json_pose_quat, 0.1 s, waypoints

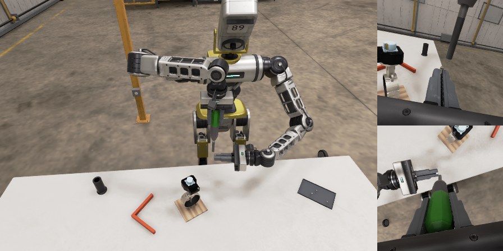R 374 -109 400, 1 0 -100, -9 -100 0, 31. L 385 -93 205, -17 -98 -8, -99 17 0, 2. Base. Camera 1019 -227 944, -76 2 -65, 5 100 -3
{"right": {"position": [0.374, -0.109, 0.400], "rotation": [0.000, 0.999, -0.044, 0.003], "gripper": 0.031}, "left": {"position": [0.385, -0.093, 0.205], "rotation": [0.517, 0.475, -0.563, 0.437], "gripper": 0.002}, "base": [0.000, 0.000, 0.000]}

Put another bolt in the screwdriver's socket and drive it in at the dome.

{"right": {"position": [0.373, -0.109, 0.401], "rotation": [0.003, 0.999, -0.042, 0.003], "gripper": 0.001}, "left": {"position": [0.383, -0.099, 0.205], "rotation": [0.516, 0.475, -0.563, 0.436], "gripper": 0.000}}
